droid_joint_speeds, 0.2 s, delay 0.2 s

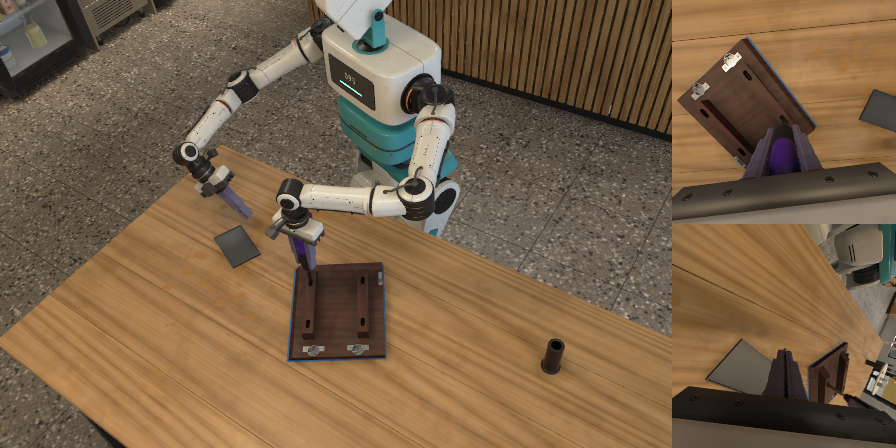R joints 65 26 -69 56 104 -88 -9, 507 -107 84, -31 53 -79, -44 66 61, 2. L joints 83 42 -87 92 -95 89 -108, 498 215 146, -1 0 -100, 37 -93 0, 31. Torso joints 375. Base. Camera 974 1223 1479, -34 -59 -74, -80 59 -10

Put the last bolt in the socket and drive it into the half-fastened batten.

[-0.20, 0.16, 0.16, -0.03, 0.42, -0.21, 0.83, 0.99, 0.00, 0.00, 0.00, 0.01, 0.00, 0.00, 0.01, 0.82, 0.000, 0.000, 0.000, 0.00]
